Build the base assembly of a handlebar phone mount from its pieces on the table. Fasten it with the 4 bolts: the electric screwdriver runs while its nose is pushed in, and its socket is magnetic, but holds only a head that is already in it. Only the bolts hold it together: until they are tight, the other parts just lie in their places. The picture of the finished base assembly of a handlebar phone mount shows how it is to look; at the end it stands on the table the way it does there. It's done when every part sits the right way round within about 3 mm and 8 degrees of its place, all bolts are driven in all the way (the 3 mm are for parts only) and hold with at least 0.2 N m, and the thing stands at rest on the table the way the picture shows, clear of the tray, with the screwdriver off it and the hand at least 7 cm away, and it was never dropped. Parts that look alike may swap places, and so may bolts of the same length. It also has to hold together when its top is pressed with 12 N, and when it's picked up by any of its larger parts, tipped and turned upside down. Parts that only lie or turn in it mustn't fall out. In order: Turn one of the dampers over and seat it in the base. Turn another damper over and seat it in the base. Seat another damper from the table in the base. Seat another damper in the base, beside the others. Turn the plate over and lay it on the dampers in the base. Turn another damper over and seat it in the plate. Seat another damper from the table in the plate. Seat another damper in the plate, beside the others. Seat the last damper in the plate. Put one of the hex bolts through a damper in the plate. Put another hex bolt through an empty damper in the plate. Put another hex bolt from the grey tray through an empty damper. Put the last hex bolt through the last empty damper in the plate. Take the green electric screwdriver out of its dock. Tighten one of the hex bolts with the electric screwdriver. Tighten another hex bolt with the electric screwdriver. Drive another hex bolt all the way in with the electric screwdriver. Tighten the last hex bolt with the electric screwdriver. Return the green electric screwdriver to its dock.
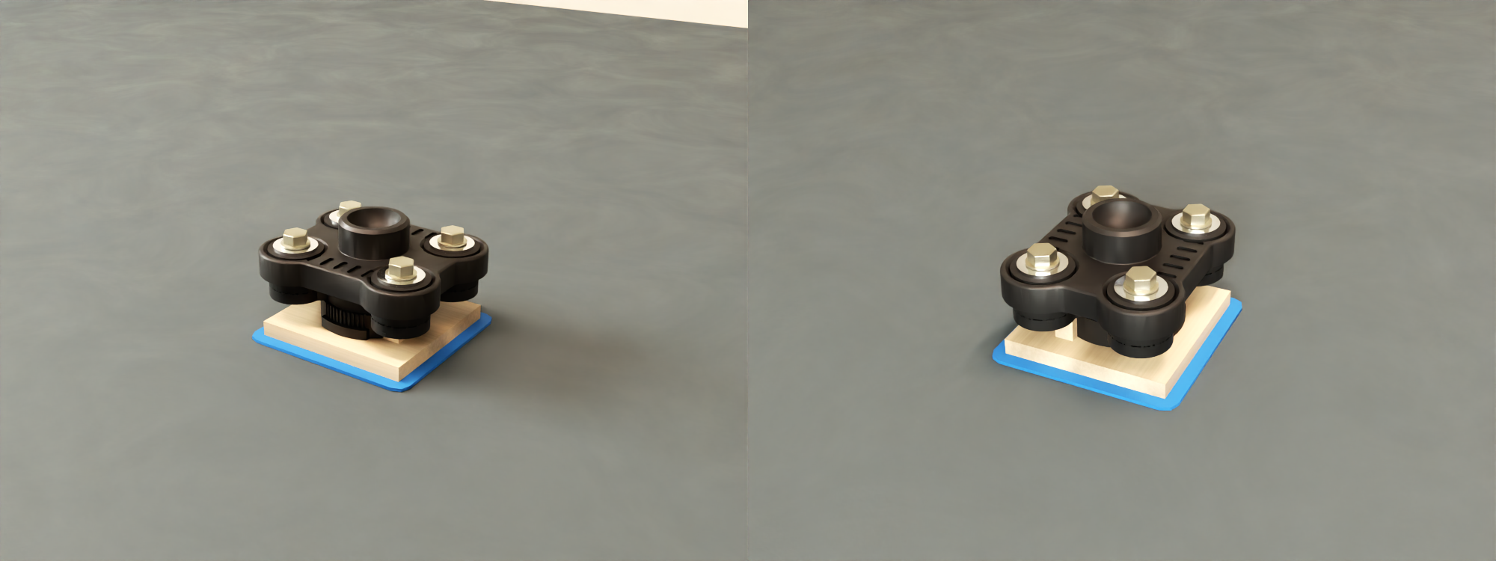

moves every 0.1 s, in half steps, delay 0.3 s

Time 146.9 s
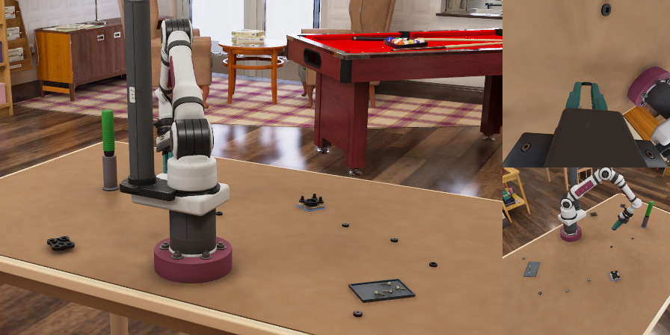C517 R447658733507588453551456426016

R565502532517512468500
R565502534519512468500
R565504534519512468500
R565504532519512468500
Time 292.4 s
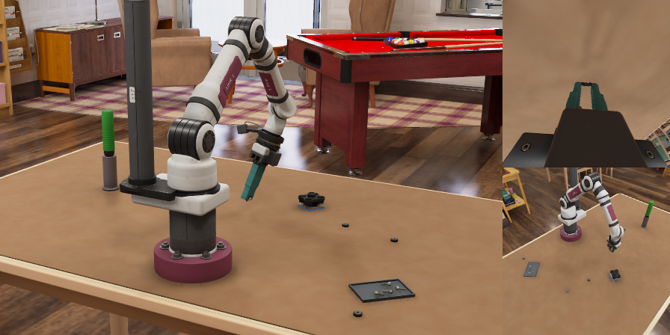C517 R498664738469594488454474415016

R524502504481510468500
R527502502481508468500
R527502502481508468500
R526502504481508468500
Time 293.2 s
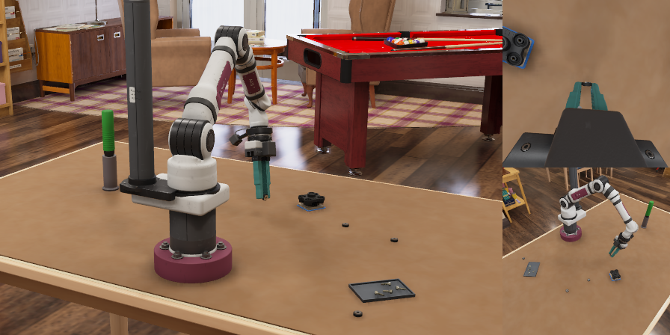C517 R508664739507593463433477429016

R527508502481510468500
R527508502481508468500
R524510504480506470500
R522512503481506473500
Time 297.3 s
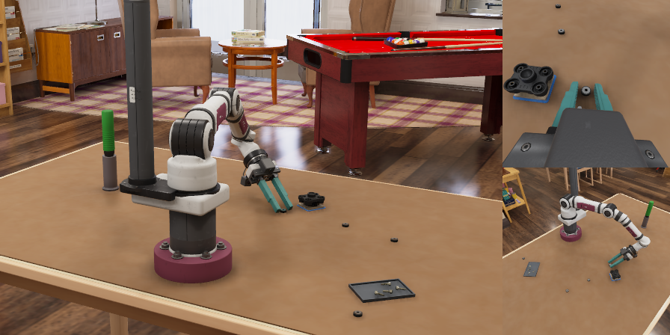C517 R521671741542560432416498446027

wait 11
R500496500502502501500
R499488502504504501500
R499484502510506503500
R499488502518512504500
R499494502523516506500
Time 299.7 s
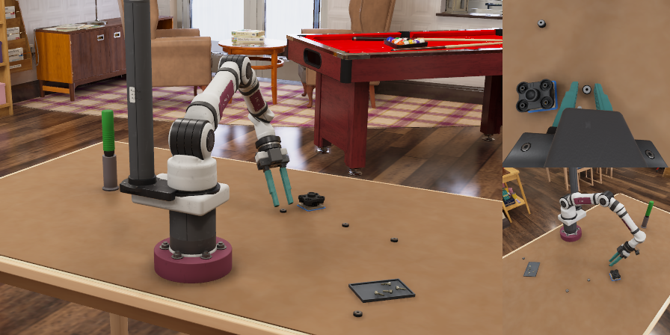C517 R521668740521584450405507470027

R499500502529520507500
R499500502529520507500
R499500502529520507500
R499502502527518507500
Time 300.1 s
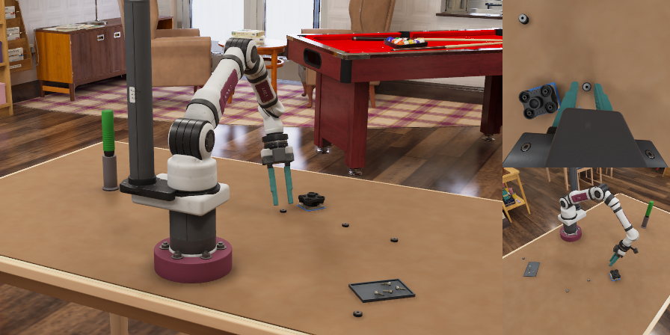C517 R521668740510594468401506486027

R497502501525518506500
R497502501522514505500
R500504500518512504500
R500504500514510502500
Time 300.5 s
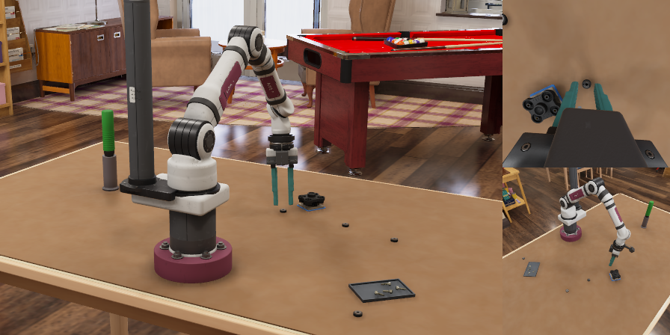C517 R521669740502599487400503501027

R500504500510506503500
R500504500506504502500
R500502500
hold
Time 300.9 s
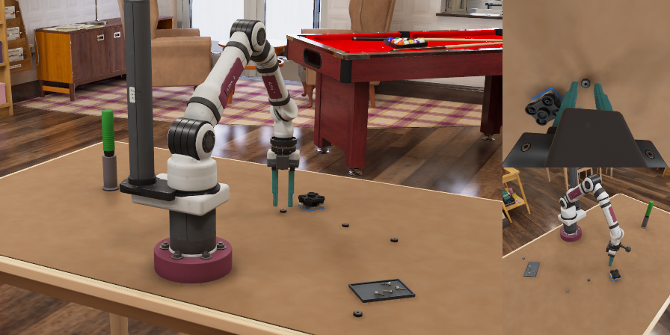C517 R521670740499600500401499510027

hold
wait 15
R501506498
R503514499
R503516499
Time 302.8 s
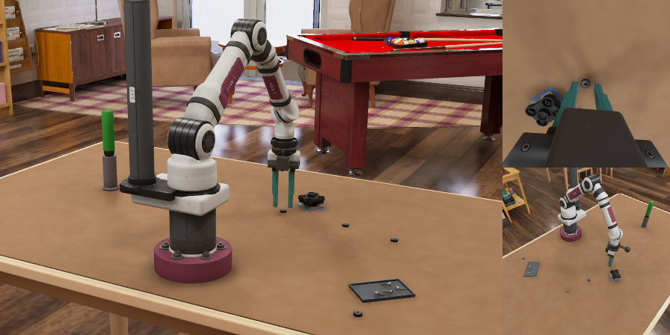C517 R521670740499600501401499511027

R500512500
R500508500
R500502500
hold
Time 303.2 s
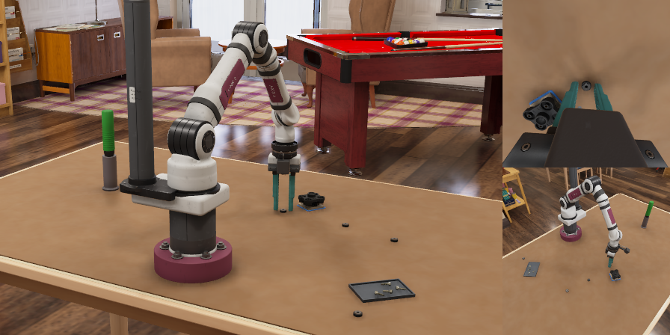C517 R521673739499600501401498511027

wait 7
R501498498
hold
R502500501500500500473
hold
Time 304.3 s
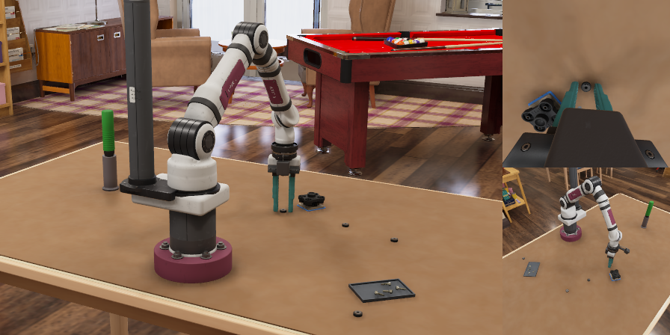C517 R521673739499600501401499511027

R500500500
hold
hold
hold
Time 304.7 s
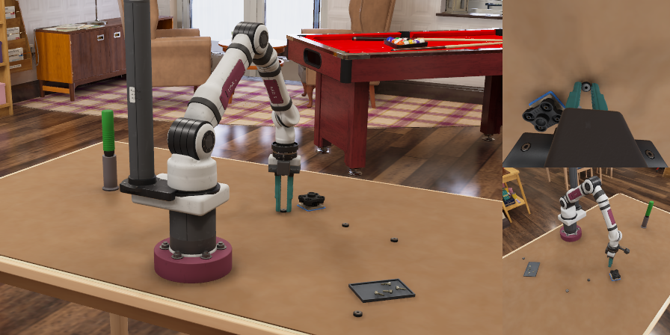C517 R521673739499600501401499511017

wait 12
R500494500
R500482500
R508466502503502499500
R524454510507506498500
R543452516511510497500
R555464520516512497500
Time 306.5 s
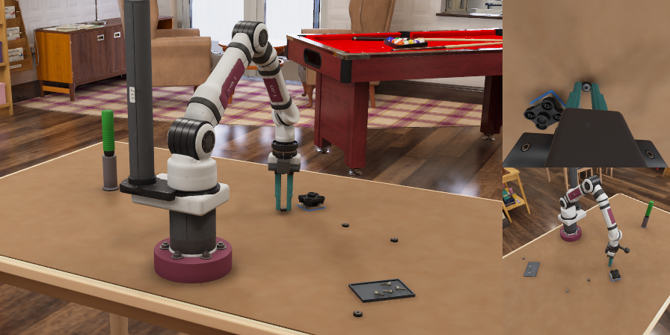C517 R521671739499600501401499511016

R558482521518514497500
R553498519516512497500
R538510512512510496500
R521516507
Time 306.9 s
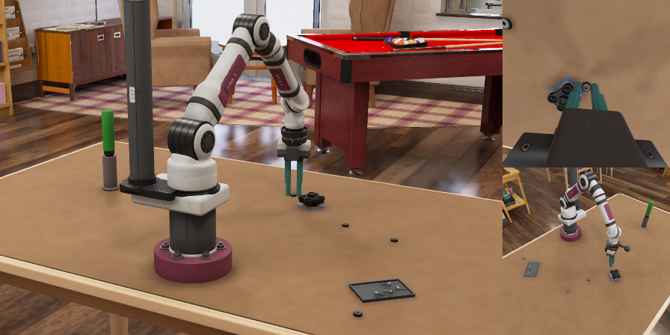C517 R529662742500600510402499518016

R508514501
R503508499
hold
hold
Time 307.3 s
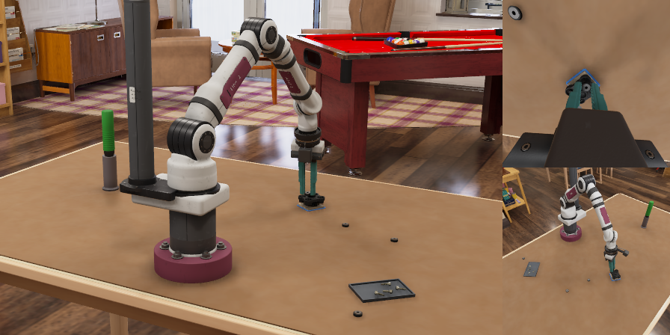C517 R537663745503598518403499524016

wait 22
R498502499
R498504499
R498506499
R500508500
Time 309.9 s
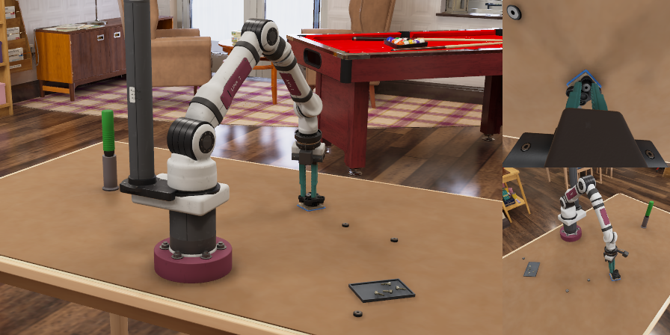C517 R537664745504598518403499524016

R500506500
R500504500
R500504500
hold
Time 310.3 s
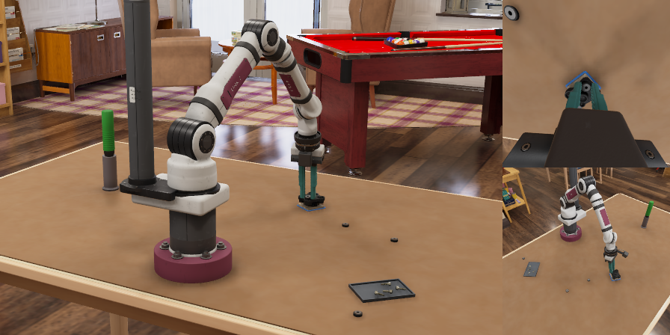C517 R537666744503598518403499524016

R502502501
R501502503497500501500
R501502503492500504500
R501500503487500506500
R501502503482500509500
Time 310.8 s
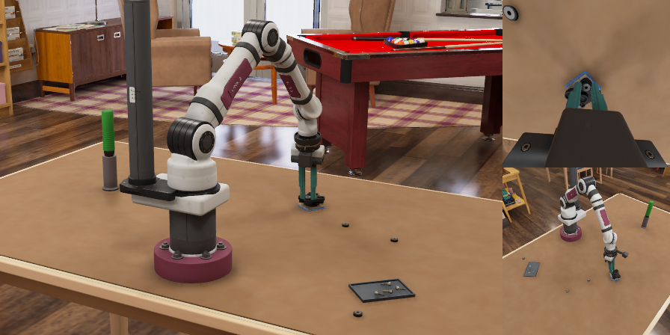C517 R537666744503598518403499524016

R499502502480500508500
R500504500488500504500
R501504498
R498502499
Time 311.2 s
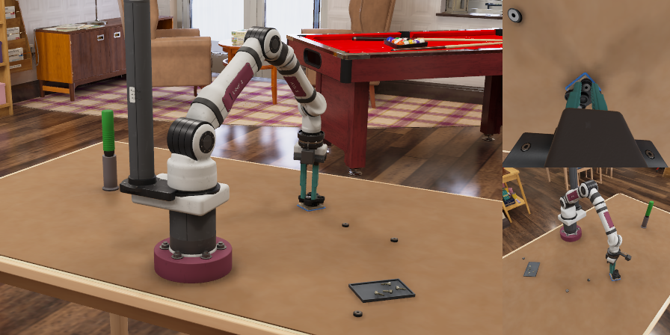C517 R537666745498600506403496525016

R498502499
R498504499
R500504500
R500504500499500502500
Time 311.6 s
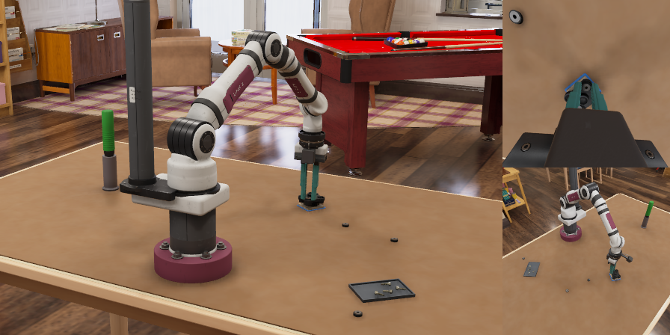C517 R537667745497600503403496525016

hold
hold
hold
hold
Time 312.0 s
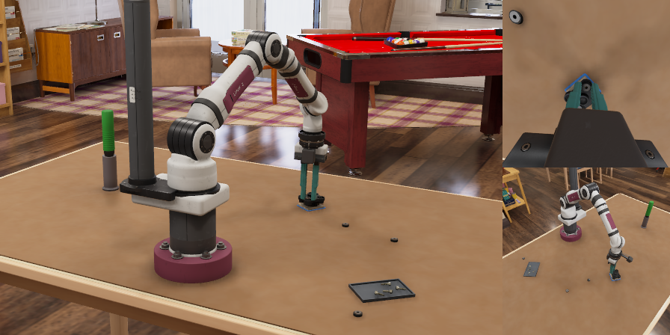C517 R537667745496600502403496525016

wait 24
R500502500
hold
R498502499500500500515
R498500499500500500505
hold
hold
hold
hold
